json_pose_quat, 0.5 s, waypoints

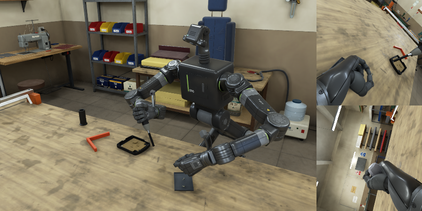R 581 84 269, 47 75 46, 87 -49 -8, 0, tips 36 65 102, 20 37 70, 6 35 70, -9 30 67, -21 29 65. L 522 262 66, -33 -84 -44, -92 19 34, 0, tips 19 -39 106, 20 -51 108, 6 -45 63, -10 -43 56, -22 -42 51. Base. Camera 1239 922 734, -62 -69 -39, -74 67 -2
{"right": {"position": [0.581, 0.084, 0.269], "rotation": [0.450, -0.464, -0.231, -0.727], "gripper": 0.000, "thumb": [0.036, 0.065, 0.102], "index": [0.020, 0.037, 0.070], "middle": [0.006, 0.035, 0.070], "ring": [-0.009, 0.030, 0.067], "little": [-0.021, 0.029, 0.065]}, "left": {"position": [0.522, 0.262, 0.066], "rotation": [0.488, 0.601, -0.597, 0.209], "gripper": 0.000, "thumb": [0.019, -0.039, 0.106], "index": [0.020, -0.051, 0.108], "middle": [0.006, -0.045, 0.063], "ring": [-0.010, -0.043, 0.056], "little": [-0.022, -0.042, 0.051]}, "base": [0.000, 0.000, 0.000]}

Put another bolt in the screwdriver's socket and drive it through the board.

{"right": {"position": [0.563, 0.120, 0.270], "rotation": [0.532, -0.418, -0.214, -0.705], "thumb": [0.034, 0.073, 0.097], "index": [0.021, 0.045, 0.054], "middle": [0.006, 0.042, 0.055], "ring": [-0.010, 0.042, 0.049], "little": [-0.022, 0.041, 0.046]}, "left": {"position": [0.513, 0.235, 0.069], "rotation": [0.587, 0.529, -0.598, 0.137], "thumb": [0.019, -0.046, 0.102], "index": [0.021, -0.046, 0.105], "middle": [0.006, -0.044, 0.063], "little": [-0.021, -0.042, 0.052]}}
